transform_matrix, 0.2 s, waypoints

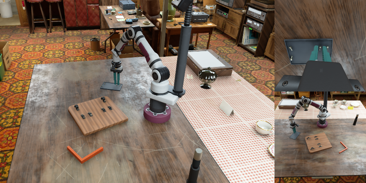R -156 -414 26, 0 0 -100, -25 97 1, 12. Camera 1142 506 932, -74 -42 -52, -51 86 3
matrix: -0.968 -0.250 -0.005 -0.156 -0.251 0.968 0.005 -0.414 0.003 0.006 -1.000 0.026; gripper: 0.012

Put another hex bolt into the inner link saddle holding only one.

matrix: -0.967 -0.256 -0.005 -0.157 -0.256 0.967 0.004 -0.415 0.004 0.005 -1.000 0.018
